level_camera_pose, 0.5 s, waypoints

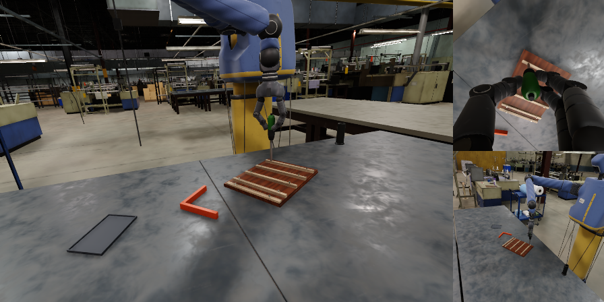R 174 190 883, 3 100 1, 95 -2 -32, 16, tips 0 -20 176, 15 21 178, -15 15 177. Base. Camera 374, -2 31 95, 100 6 0
R543548471503600501595498468016t500500500i500500500m500500500 B500500500

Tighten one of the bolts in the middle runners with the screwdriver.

R543547471503600501597498477002t500524489i500476490m500483493 B500501500
